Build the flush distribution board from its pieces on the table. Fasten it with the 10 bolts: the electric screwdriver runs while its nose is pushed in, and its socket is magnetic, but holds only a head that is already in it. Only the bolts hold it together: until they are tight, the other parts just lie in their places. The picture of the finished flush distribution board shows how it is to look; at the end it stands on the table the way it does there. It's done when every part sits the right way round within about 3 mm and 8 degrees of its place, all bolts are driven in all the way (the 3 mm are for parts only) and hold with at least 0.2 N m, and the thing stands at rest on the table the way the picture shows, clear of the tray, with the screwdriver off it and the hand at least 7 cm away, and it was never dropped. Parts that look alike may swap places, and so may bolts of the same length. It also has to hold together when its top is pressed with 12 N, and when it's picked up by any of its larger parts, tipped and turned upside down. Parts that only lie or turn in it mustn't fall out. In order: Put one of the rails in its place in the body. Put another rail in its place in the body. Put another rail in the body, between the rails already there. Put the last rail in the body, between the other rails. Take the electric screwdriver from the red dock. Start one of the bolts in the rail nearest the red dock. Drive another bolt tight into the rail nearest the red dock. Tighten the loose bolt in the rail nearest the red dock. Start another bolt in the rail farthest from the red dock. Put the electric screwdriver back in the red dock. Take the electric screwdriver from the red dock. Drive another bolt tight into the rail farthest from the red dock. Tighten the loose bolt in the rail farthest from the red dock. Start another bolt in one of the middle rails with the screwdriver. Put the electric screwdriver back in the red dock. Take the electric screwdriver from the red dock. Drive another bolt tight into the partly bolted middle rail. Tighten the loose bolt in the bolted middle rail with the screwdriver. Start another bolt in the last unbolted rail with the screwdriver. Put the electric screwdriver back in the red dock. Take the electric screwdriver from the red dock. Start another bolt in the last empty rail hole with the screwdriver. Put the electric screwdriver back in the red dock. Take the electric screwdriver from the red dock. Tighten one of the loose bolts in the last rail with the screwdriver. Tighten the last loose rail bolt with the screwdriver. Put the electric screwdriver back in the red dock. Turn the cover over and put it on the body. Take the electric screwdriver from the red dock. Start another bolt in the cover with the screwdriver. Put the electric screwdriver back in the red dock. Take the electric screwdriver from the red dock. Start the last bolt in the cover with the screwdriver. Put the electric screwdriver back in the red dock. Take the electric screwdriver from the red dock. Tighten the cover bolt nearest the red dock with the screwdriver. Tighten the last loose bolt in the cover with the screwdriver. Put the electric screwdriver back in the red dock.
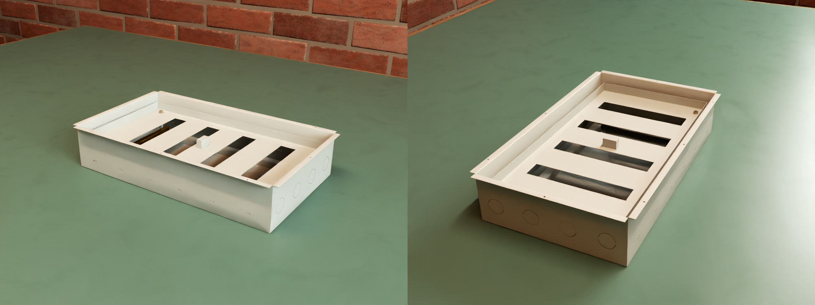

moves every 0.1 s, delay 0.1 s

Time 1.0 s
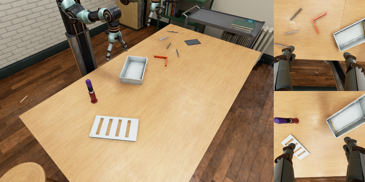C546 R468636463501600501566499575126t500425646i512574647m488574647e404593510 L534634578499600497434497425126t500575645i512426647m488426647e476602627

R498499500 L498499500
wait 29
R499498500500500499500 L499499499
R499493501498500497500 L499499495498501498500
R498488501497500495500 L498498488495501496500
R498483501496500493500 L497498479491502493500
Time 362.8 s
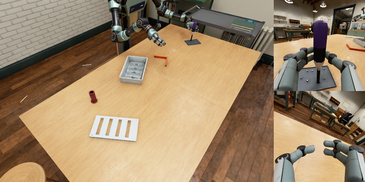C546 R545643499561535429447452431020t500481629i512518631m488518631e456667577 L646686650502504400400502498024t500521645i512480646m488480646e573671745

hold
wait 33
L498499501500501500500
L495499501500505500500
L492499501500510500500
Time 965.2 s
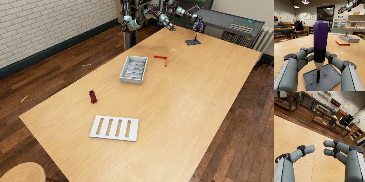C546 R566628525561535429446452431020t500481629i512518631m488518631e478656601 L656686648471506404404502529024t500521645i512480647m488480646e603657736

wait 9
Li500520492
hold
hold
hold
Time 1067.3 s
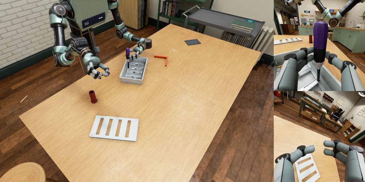C546 R458628399560535428446452431020t500481629i512518631m488518631e371656476 L481686531427508432432502574024t500521645i512480646m488480646e462677621

hold
hold
Li500517494m500514496
Lt500474488
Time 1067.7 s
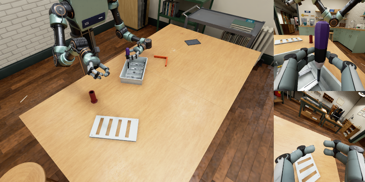C546 R458628399560535428446452431020t500481629i512518631m488518631e371656476 L481686530427508432432501573024t500523646i512482645m488482645e462677621

Lt500476490
Li500519493m500516494
Lt500477490m500517494
hold
hold
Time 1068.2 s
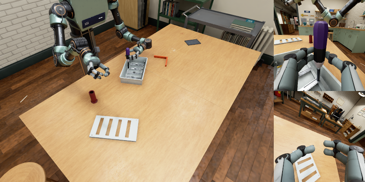C546 R458628399560535428446452431020t500481629i512518631m488518631e371656476 L481686531427508432432502574024t500521645i512480646m488480646e462677621

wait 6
L499502501
L499501501
L499498501
L499497501500498500500
L499498501500497500500
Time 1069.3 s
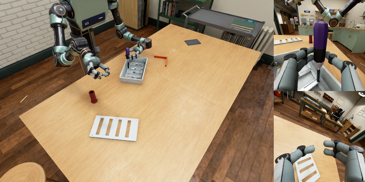C546 R458628399560535428446452431020t500481629i512518631m488518631e371656476 L481685530427509432432501573024t500521645i512480646m488480646e462677621

L499498501500496500500
L499498501500496500500
hold
L499497501500501500500
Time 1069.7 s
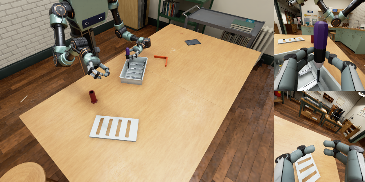C546 R458628399560535428446452431020t500481629i512518631m488518631e371656476 L481685531431509428428501570024t500521645i512480646m488480646e460678624

L500497500500503500500
L500496500499503500500
L499496500
L498496501500501500500
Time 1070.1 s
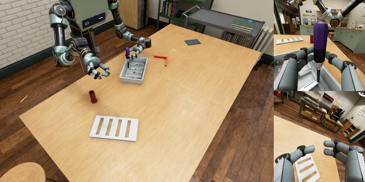C546 R458628399560535428446452431020t500481629i512518631m488518631e371656476 L481684530428509431430501572024t500521645i512480646m488480646e461678623

L499496501500501500500
hold
L500498501
hold
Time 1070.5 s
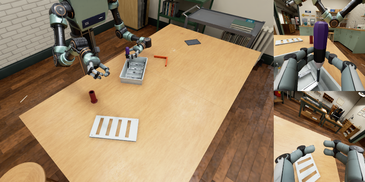C546 R458628399560535428446452431020t500481629i512518631m488518631e371656476 L481684530428509431431501573024t500521645i512480646m488480646e461678622

hold
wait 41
L500497500
L501495500
L507494500
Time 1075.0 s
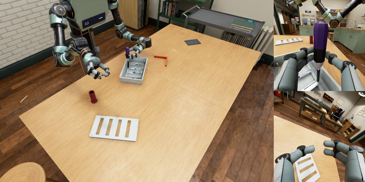C546 R458628399560535428446452431020t500481629i512518631m488518631e371656476 L481683530428509431431501572024t500521645i512480646m488480646e461678622

L514494499
L522495497
L529496496
L533497495
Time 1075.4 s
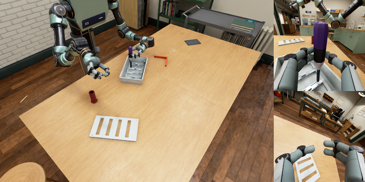C546 R458628399560535428446452431020t500481629i512518631m488518631e371656476 L488681529428508431431501573024t500521645i512480646m488480646e467676620

L535498494501500499500m500518493
L534498494
L532499494
L526500496
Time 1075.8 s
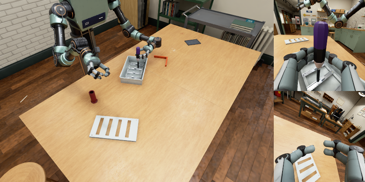C546 R458628399560535428446452431020t500481629i512518631m488518631e371656476 L504681526428509432431501573024t500521645i512480646m488480646e479670614

L518501497
L510502499
L504502500
L500501500
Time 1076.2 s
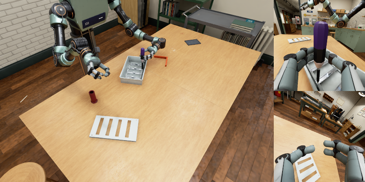C546 R458628399560535428446452431020t500481629i512518631m488518631e371656476 L511683524428510432431501573024t500521645i512480646m488480646e487665609

hold
L499499501
hold
hold
hold
Lt500478491
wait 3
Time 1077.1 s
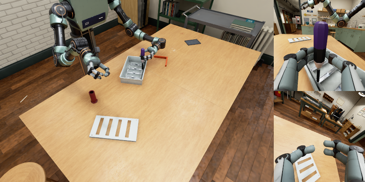C546 R458628399560535428446452431020t500481629i512518631m488518631e371656476 L511683524428510432431501573024t500521645i512480646m488480646e487665608

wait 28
L499499501
L499500501
L499501502
L500501502
L500502501
L500502501
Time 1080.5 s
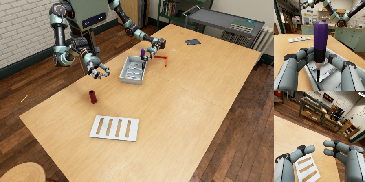C546 R458628399560535428446452431020t500481629i512518631m488518631e371656476 L511684525428510432431501573024t500521645i512480646m488480646e487665608

L499503501
L499505502
L500504501
L500504501
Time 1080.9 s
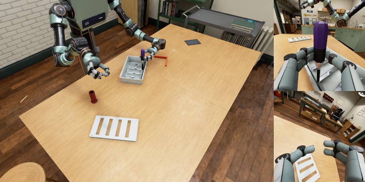C546 R458628399560535428446452431020t500481629i512518631m488518631e371656476 L511685525428509432431501573024t500521645i512480646m488480646e487665608

hold
hold
hold
hold
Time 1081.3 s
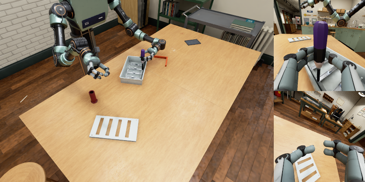C546 R458628399560535428446452431020t500481629i512518631m488518631e371656476 L511686525428509432431501573024t500521645i512480646m488480646e487665607

hold
hold
hold
hold
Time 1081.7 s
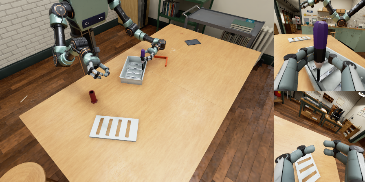C546 R458628399560535428446452431020t500481629i512518631m488518631e371656476 L511686524428509432431501573024t500521645i512480646m488480646e487665607

hold
L499503502t500475489i500516495m500514495
Lt500474488i500515496m500513496
Lt500476490m500515495
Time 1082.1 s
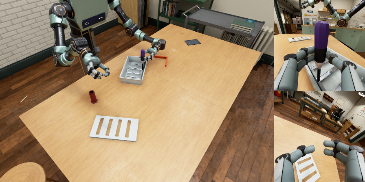C546 R458628399560535428446452431020t500481629i512518631m488518631e371656476 L511686524428509431431501572024t500523646i512481646m488481645e487665608

Li500518494m500517494
Li500519493
hold
hold
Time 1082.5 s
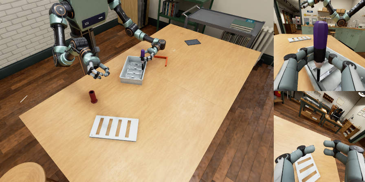C546 R458628399560535428446452431020t500481629i512518631m488518631e371656476 L511686525428509431431501573024t500521645i512480646m488480646e487665608

hold
L500503502
hold
hold
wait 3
